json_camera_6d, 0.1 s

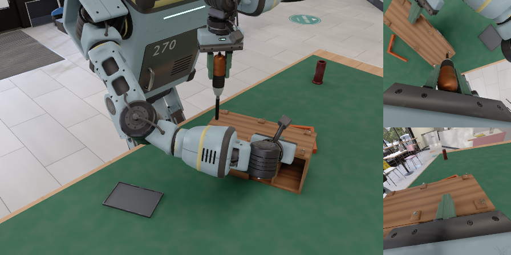R 248 35 988, 41 -18 89, 90 24 -36, 0. L 73 -147 950, 1 81 58, -99 9 -12, 33. Base. Camera 752, -1 -82 -58
{"right": {"position": [0.248, 0.035, 0.988], "rotation": [0.152, -0.952, -0.266, 0.900, 0.245, -0.361], "gripper": 0.000}, "left": {"position": [0.073, -0.147, 0.950], "rotation": [0.150, 0.575, -0.804, -0.989, 0.092, -0.119], "gripper": 0.033}, "base": [0.000, 0.000, 0.000]}

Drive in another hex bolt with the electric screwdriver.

{"right": {"position": [0.248, 0.039, 0.991], "rotation": [0.160, -0.953, -0.257, 0.900, 0.248, -0.359], "gripper": 0.000}, "left": {"position": [0.068, -0.131, 0.943], "rotation": [0.150, 0.570, -0.808, -0.989, 0.092, -0.118], "gripper": 0.023}, "base": [0.000, 0.000, 0.000]}
